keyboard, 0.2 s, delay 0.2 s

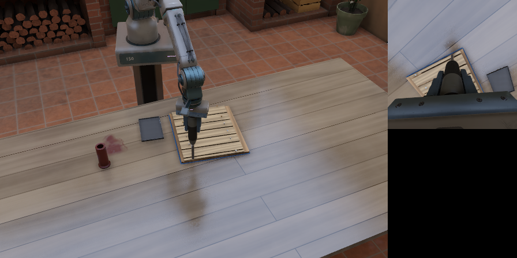R -8 920 1041, 0 100 0, -98 0 19, 34. Base. Camera 1097, 0 66 75, 100 0 0

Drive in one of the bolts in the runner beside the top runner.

> a4 r9 w19 x10
